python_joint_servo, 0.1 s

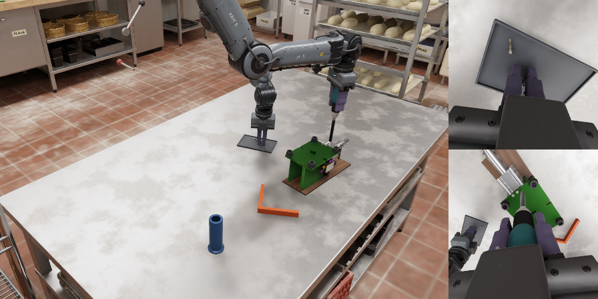R joints 23 -11 -23 67 -6 -93 20, 518 -11 1041, 0 -1 -100, 19 -98 0, 34. L joints 12 22 -54 56 -31 -42 -25, 312 203 775, 0 0 -100, -98 18 0, 10. Torso joints 716. Base. Camera 51 -1183 1616, 6 84 -53, 100 -7 1
right.servo_j([0.400, -0.184, -0.403, 1.177, -0.112, -1.622, 0.356])
right.gripper.move(0.034)
left.servo_j([0.211, 0.381, -0.945, 0.985, -0.539, -0.726, -0.436])
left.gripper.move(0.010)
torso.move(0.716)
base.move(0.000, 0.000, 0.000)

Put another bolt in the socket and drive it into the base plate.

right.servo_j([0.400, -0.184, -0.403, 1.180, -0.112, -1.624, 0.356])
right.gripper.move(0.025)
left.servo_j([0.212, 0.379, -0.946, 0.981, -0.538, -0.724, -0.438])
